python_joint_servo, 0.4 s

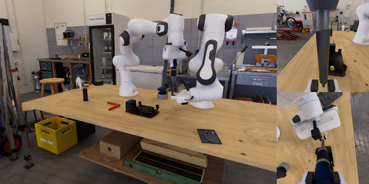R joints 32 36 36 68 -20 82 -10, 466 231 1126, -1 0 -100, 96 -26 -1, 30. L joints -26 15 17 146 79 77 20, 465 239 924, 8 -98 -20, -100 -8 0, 16. Camera 1516 540 1229, -86 -45 -25, -47 88 0
right.servo_j([0.561, 0.632, 0.621, 1.179, -0.353, 1.437, -0.171])
right.gripper.move(0.030)
left.servo_j([-0.462, 0.260, 0.288, 2.551, 1.384, 1.350, 0.352])
left.gripper.move(0.016)

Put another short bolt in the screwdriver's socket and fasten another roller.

right.servo_j([0.519, 0.556, 0.637, 1.273, -0.323, 1.414, -0.173])
right.gripper.move(0.000)
left.servo_j([-0.488, 0.247, 0.250, 2.538, 1.319, 1.355, 0.391])
